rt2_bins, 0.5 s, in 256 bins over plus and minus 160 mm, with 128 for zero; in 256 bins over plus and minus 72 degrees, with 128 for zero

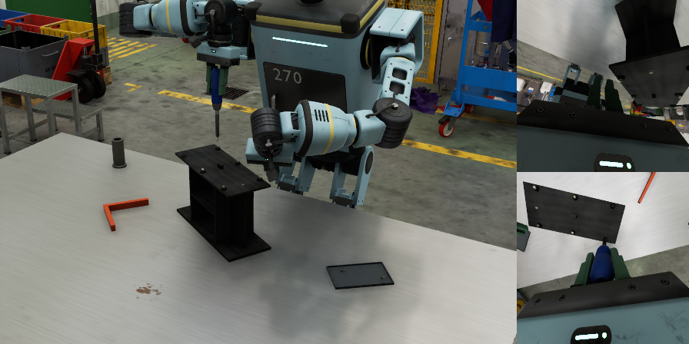R 341 -145 370, 14 -1 -99, -7 -100 0, 29. L 451 97 224, -55 -21 -81, 35 -94 0, 10. Base. Camera 1841 858 966, -78 -45 -42, -50 86 1

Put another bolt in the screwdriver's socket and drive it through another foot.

0 127 127 122 128 128 128 254 132 180 124 135 106 48 232 128 128 128
